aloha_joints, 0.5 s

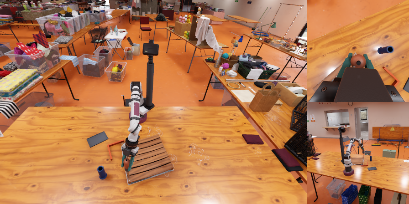R joints -45 42 70 -32 55 25, 446 378 193, 40 10 -91, 26 -97 0, 34. Camera 667 728 979, -61 -50 -62, -66 75 5
[-0.793, 0.736, 1.224, -0.552, 0.961, 0.433, 0.43]

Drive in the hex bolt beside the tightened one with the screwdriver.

[-0.792, 0.732, 1.220, -0.549, 0.969, 0.425, 0.00]
